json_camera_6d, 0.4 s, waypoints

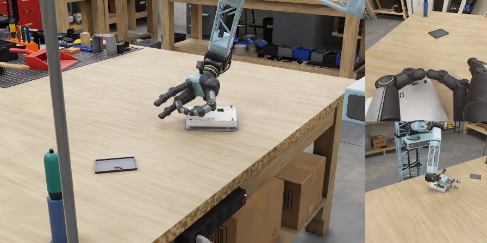R 20 -27 1558, -38 73 -57, -90 -14 41, 1, tips 0 -14 158, 30 105 171, 0 11 160, -30 106 171. Camera 602, -1 -93 -36
{"arm": {"position": [0.020, -0.027, 1.558], "rotation": [-0.219, -0.668, -0.711, -0.900, -0.143, 0.411], "gripper": 0.001, "thumb": [0.000, -0.014, 0.158], "index": [0.030, 0.105, 0.171], "middle": [0.000, 0.011, 0.160], "ring": [-0.030, 0.106, 0.171]}}

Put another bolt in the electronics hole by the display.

{"arm": {"position": [0.023, -0.025, 1.566], "rotation": [-0.219, -0.668, -0.711, -0.901, -0.142, 0.411], "gripper": 0.000, "thumb": [0.000, -0.011, 0.157], "index": [0.030, 0.105, 0.171], "middle": [0.000, 0.006, 0.158], "ring": [-0.030, 0.106, 0.170]}}
